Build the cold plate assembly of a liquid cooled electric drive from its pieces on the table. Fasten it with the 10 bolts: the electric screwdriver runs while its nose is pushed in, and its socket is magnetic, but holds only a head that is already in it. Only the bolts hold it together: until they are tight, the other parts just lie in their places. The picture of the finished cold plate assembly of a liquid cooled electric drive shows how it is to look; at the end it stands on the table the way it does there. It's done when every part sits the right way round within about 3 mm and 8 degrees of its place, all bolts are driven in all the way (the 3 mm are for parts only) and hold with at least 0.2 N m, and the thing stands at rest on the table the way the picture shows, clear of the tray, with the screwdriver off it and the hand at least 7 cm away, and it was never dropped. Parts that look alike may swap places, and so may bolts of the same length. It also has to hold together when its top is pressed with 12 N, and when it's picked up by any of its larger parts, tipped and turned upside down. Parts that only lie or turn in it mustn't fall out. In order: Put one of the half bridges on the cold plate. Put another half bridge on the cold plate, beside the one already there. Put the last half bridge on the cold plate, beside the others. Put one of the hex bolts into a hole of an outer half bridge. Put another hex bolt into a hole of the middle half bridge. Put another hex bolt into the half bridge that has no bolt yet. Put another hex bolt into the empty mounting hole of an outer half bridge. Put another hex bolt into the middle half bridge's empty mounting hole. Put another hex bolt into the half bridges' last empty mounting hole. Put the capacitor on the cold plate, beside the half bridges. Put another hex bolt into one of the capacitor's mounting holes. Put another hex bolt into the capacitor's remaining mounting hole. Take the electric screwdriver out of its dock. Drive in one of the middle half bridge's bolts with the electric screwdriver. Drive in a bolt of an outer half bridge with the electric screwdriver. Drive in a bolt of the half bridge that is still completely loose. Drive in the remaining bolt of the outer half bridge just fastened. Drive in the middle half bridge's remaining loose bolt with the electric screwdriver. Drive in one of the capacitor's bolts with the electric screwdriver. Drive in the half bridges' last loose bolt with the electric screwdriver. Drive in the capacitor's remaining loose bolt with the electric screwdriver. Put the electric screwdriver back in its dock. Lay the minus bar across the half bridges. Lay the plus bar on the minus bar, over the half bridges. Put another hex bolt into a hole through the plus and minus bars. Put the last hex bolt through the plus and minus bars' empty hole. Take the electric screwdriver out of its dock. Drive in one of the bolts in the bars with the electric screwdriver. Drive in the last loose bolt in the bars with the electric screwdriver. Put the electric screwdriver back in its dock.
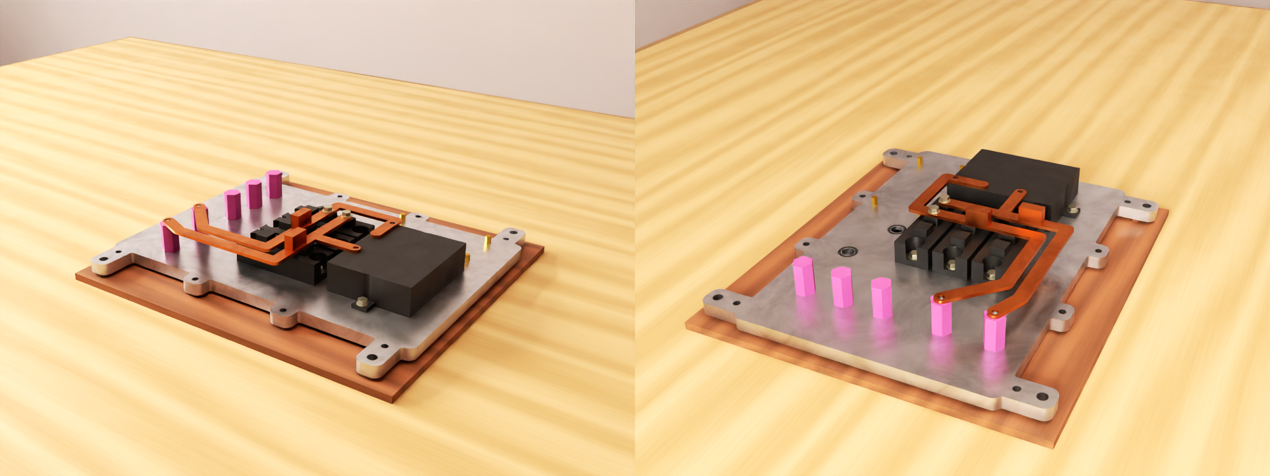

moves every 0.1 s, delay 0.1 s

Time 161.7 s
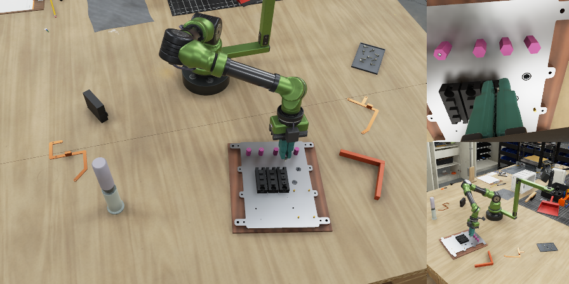C553 R551742420501598479600500509007e477666451

R495512493500506500500
R498510498500502500500
R501507500
R501504501
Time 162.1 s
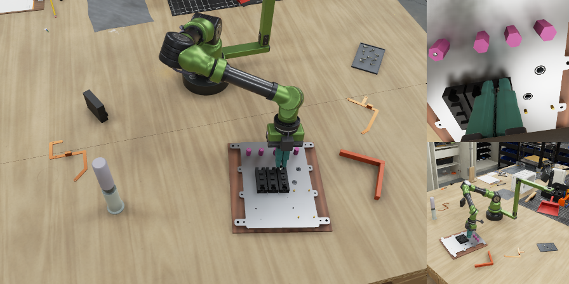C553 R550746418500598478600500503007e478668450

R500502501
hold
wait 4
R500500500500501500500
hold
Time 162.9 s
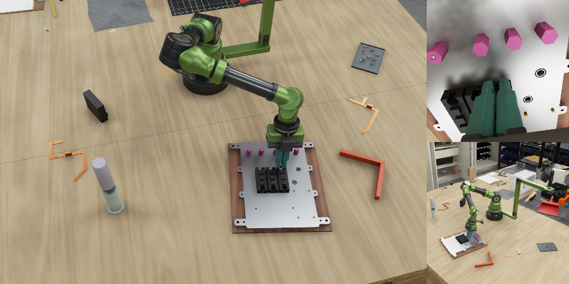C553 R550747418500598478600500503007e478669450

hold
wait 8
R501500500
hold
R501501499
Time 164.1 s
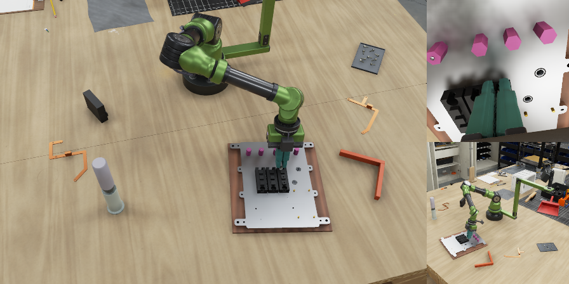C553 R550747418500598478600500502007e478668450

R501502499
R501502500
hold
R501501500
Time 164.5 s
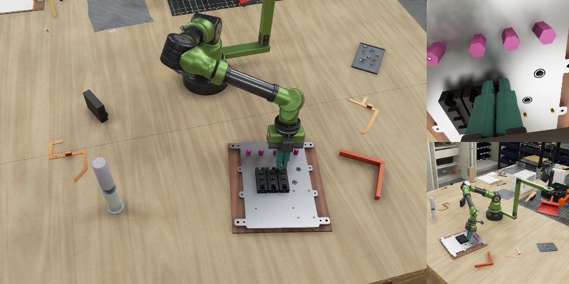C553 R551748418500598478600500502007e478669450

R500502500
hold
hold
hold
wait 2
